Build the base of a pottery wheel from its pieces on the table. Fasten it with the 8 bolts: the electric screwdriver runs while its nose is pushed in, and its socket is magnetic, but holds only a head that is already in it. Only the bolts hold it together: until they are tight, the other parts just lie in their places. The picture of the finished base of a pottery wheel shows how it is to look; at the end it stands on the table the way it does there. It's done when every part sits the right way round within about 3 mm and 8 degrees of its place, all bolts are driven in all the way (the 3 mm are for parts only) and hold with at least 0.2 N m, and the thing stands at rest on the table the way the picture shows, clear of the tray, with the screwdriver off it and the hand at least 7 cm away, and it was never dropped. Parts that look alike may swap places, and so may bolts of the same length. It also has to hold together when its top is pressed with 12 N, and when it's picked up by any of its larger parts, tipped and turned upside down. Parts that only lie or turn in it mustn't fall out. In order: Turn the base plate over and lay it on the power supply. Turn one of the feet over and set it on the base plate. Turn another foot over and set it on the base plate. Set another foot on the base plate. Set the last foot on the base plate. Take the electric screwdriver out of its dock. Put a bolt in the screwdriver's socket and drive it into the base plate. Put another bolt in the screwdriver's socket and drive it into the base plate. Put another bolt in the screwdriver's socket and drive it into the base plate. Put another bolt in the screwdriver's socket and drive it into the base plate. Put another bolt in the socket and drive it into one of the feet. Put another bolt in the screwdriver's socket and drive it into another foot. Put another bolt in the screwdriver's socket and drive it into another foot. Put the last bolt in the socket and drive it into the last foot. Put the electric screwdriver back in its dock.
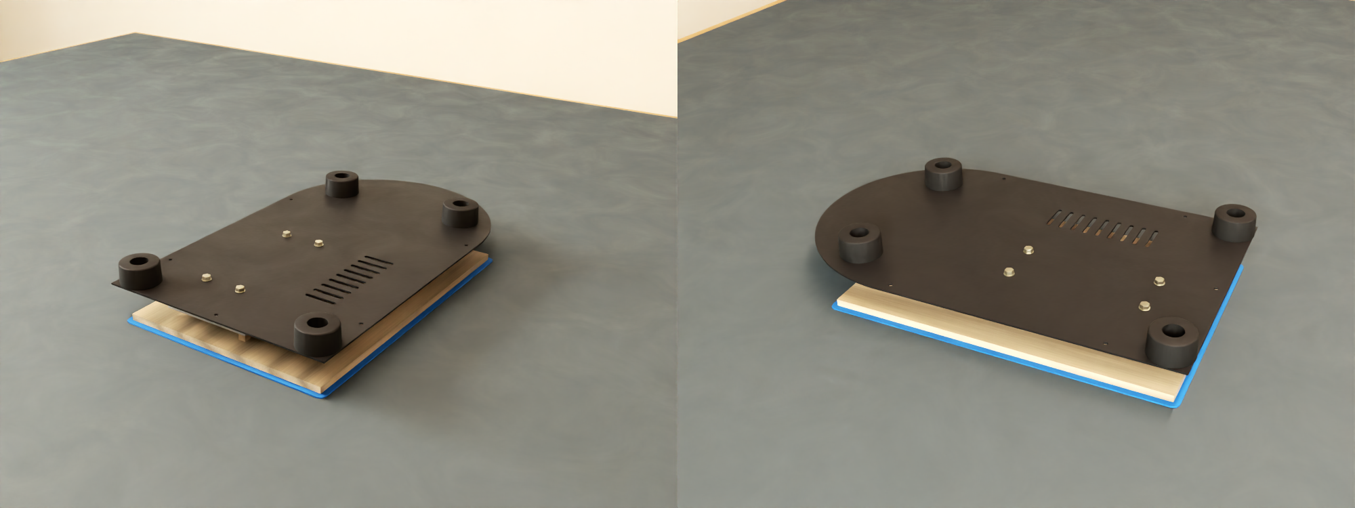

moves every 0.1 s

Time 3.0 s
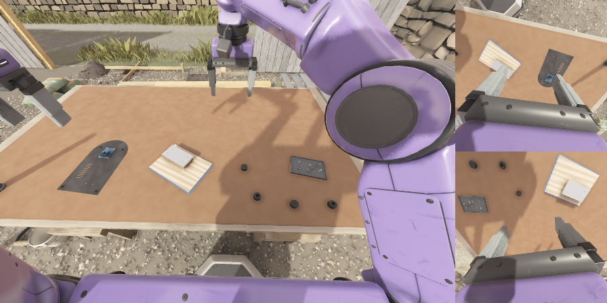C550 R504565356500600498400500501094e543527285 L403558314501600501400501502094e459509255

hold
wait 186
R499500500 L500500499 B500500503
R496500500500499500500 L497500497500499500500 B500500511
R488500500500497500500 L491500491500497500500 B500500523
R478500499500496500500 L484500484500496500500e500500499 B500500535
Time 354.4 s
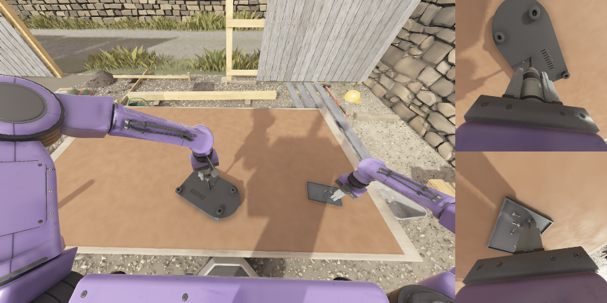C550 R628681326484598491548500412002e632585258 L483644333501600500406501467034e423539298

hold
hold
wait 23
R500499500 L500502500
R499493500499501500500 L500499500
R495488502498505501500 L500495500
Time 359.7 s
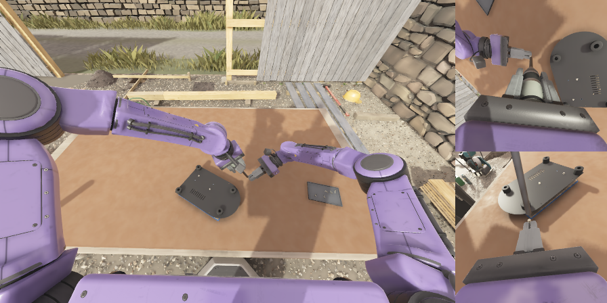C550 R526666343421551466460499591002e595586300 L515630335539590517418543463034e427536297

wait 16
L501500500
L502502500
L502504500
L502505500
L502504500
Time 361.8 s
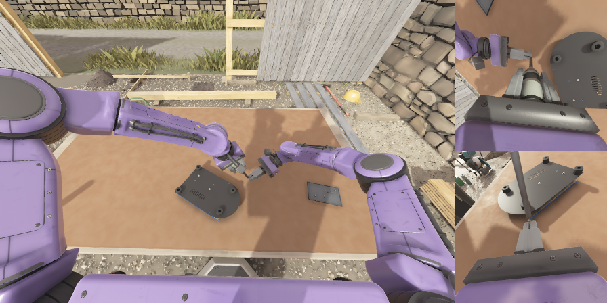C550 R526666343421551466460498591002e595586300 L515631336539590517418543463034e428537297

L503504500
L503503500
R500499499 L502503501
R500499500 L499498499
hold
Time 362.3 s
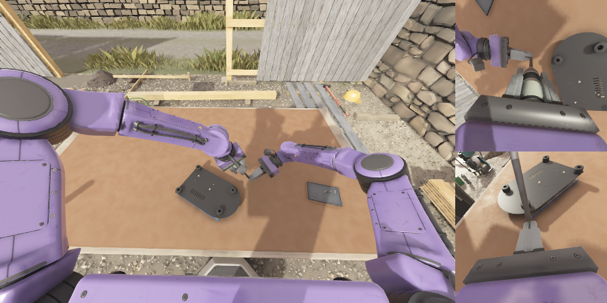C550 R526666342421551466460498591002e595586300 L516633336540590517418543463034e429538298

L498498499
hold
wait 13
L500499500
L501500500
L502501500
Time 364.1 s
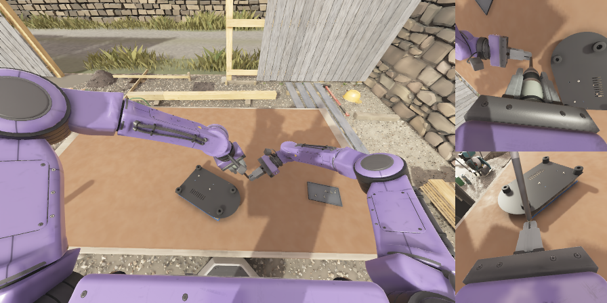C550 R527666343421551466460498591002e595586300 L516632336539590517418543463034e429537298

L502501500
L503500501
L503499501
L503499501
L503499501
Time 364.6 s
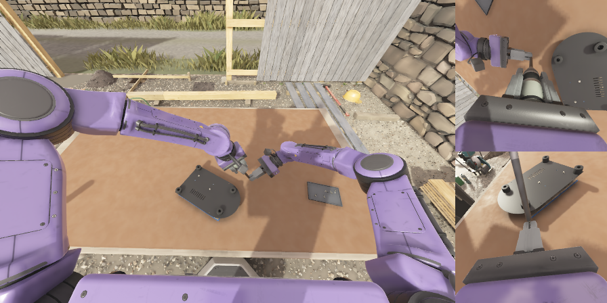C550 R527666343421551466460498591002e595586300 L517633336539591517417543463034e430537298

L504498501500500500500
L507497503498500504500
L510495504497500508500
L514494506495500511500
L516495506495500513500
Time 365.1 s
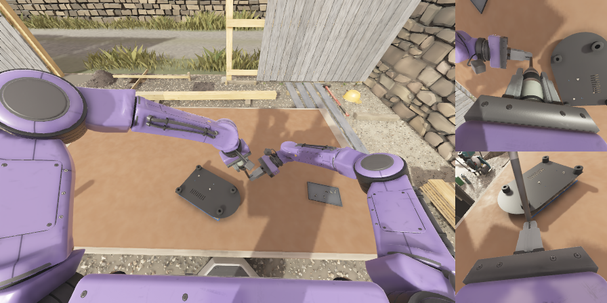C550 R527666343421551466460498591002e595586300 L520631337531594513414534461034e436538299

L515495506495500513500
R499499499 L513496505497505512500
L508498503501518508500e514513507
L504499501505535506500
L501500500508551504500
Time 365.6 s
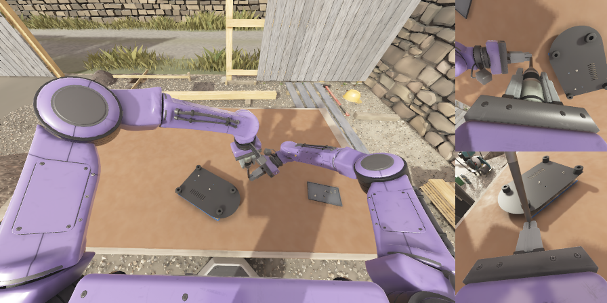C550 R526666343421551466460498591002e595586300 L524630339516598507404517476034e445542301

L499500500509560503500e485521512
L500501500510563503500
L500501500509558503500e486522510
L500501500507545502500
L500501500505530501500
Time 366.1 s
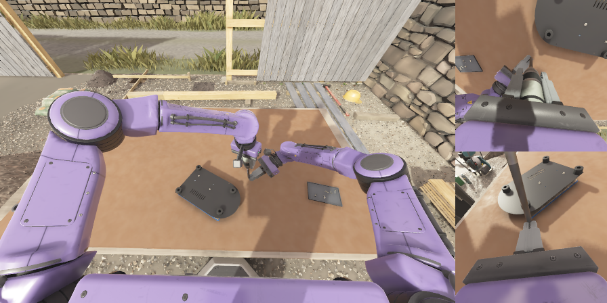C550 R526666342421551466459498591002e595586300 L522631338516599506418510556034e440550305

L500499500503516500500
hold
L501499499
hold
hold
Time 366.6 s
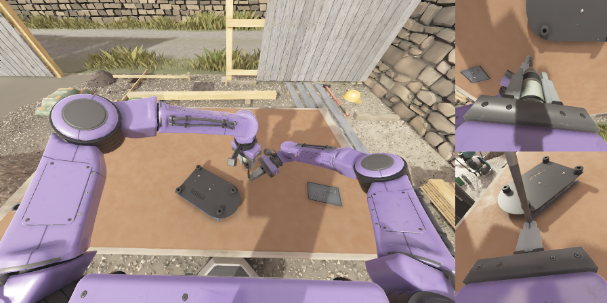C550 R527666343421551466460498591001e595586300 L521631338516598506426508567034e440551306

hold
hold
hold
hold
hold
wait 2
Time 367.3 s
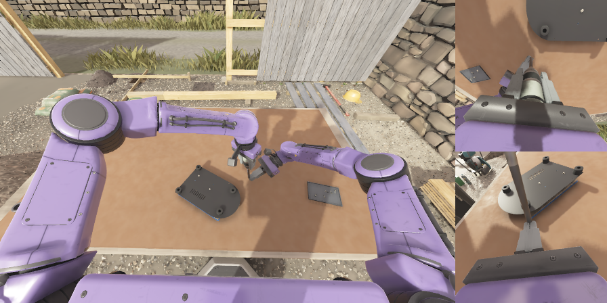C550 R527666343421551466460498591001e595586300 L522631337516598506426508567034e440551306

hold
hold
hold
hold
L500499500499496499500
L500499500498488499500
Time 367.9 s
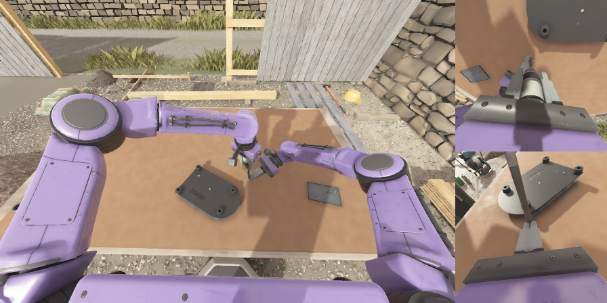C550 R527666343421551466460498591001e595586300 L522631338516598506425508566034e440551306

L500499500496477498500e503495498
L501499500495467497500
L501499499494462497500
L501499500494463497500
L500499499496471497500e504492496
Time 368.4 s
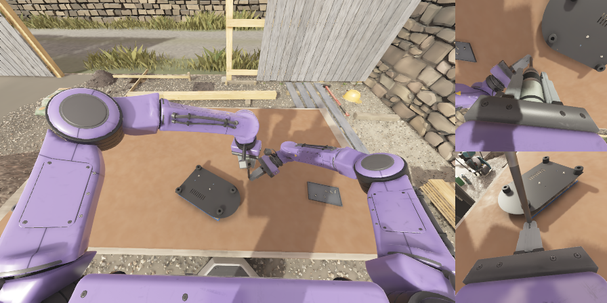C550 R527666342421551466460498591001e595586300 L523631338516598506405514528034e442547304

L500499500
L500499500499493499500
hold
hold
hold
hold
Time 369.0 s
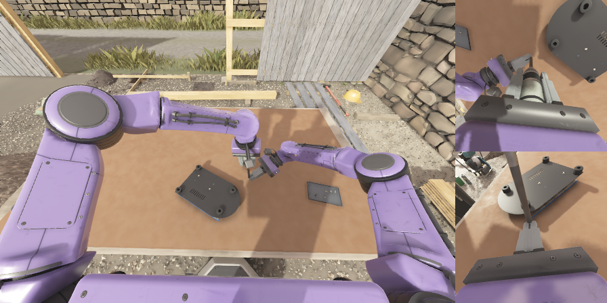C550 R526666343421551466460498591002e595585300 L523631338516598506402515513034e443546303

L500499499
hold
hold
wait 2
R500500500500500500515
R500500500500500500508
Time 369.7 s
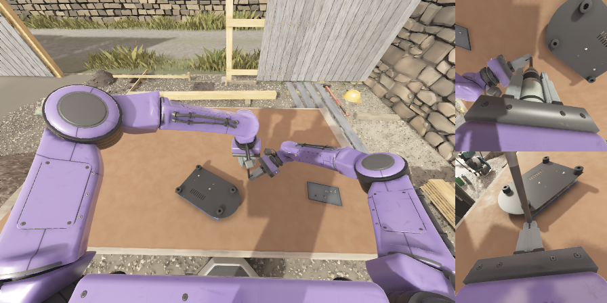C550 R526665343421551466460498591013e595585300 L523631338516598507402515514034e443546303

hold
R503498501 L499497500
R508495502 L499494499
R521495503503498496500 L495489497499498500500
R535498502507496491500 L489484495496496501500
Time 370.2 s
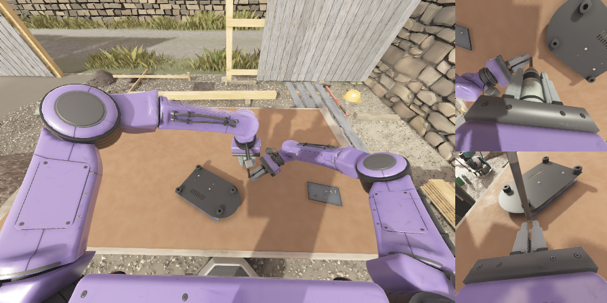C550 R529665343421552466459498591010e596584299 L523630338517598506402516513034e442545303

R549501499511494486500 L476481493492492502500
R558503496514492483500 L462480492489489504500
R563505495515491481500 L449485496488486505500e469491494
R566506493515490480500 L441492501490485506500
R567506492515490481500e523474481 L437500506492485506500
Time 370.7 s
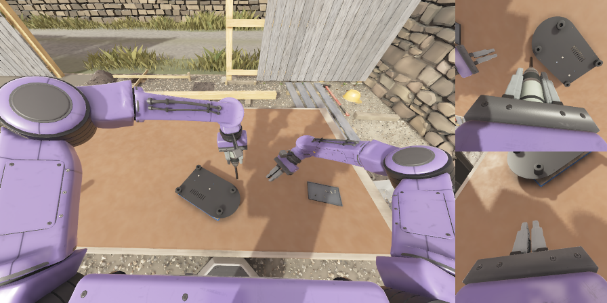C550 R552667342439574470449492585010e604573295 L508623336512599496401512496034e432541301

R569505490514489481500 L436507509495486506500
R570505489514488482500 L436512511498487505500e465501492
R569504488514487482500e522479477 L437516513500488505500
R568504486514486482500 L437519513502489505500
R567503485515485482500 L438520512504490505500e469503490
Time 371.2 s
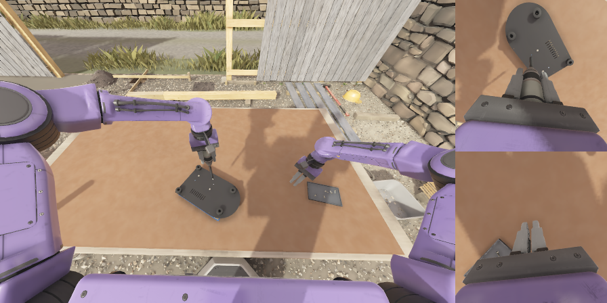C550 R581669338465592480433490574010e614564285 L482629342506600494403504477034e418541297

R566503483516482482500 L443520510505490505500
R564504482516480483500 L450518509505491504500
R562506481518476483500e524490462 L465517507
R559508482520473483500 L480516504
R549509486522469485500 L492511501501499501500e497506502
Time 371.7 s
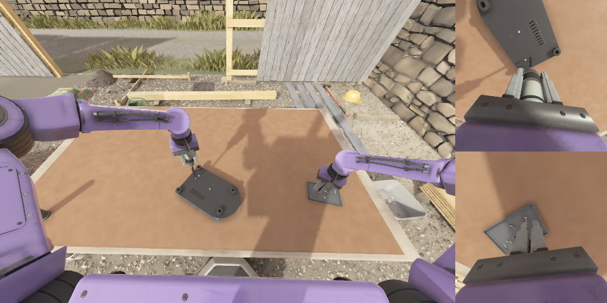C550 R608672331492600498413494548010e624559271 L464637345502600500406501467034e409543294

R536510492524467487500
R520509498524468489500e519512460
R507508503522470491500
R500509504516478494500 L500499500
R499512502509487497500
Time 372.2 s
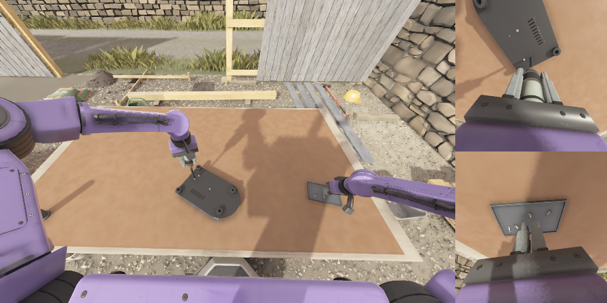C550 R618675330501596529400499506010e631563256 L463638345501600500406501467034e409544295

R500511500504495499500
hold
R500502500
hold
hold
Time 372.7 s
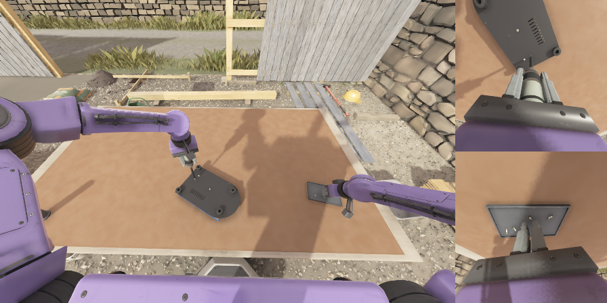C550 R617678330500595532400500501010e632565255 L463639345501600500406501467034e409544294

hold
hold
hold
hold
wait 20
R500501500500501500500
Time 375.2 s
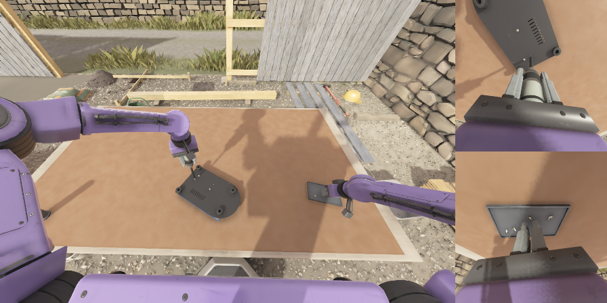C550 R617678330500595532400500501010e632565255 L463639345501600500406501467034e409544294

R499503500500502500500
R499504501500503500500
R499505501
R500505500500502500500
R500505500
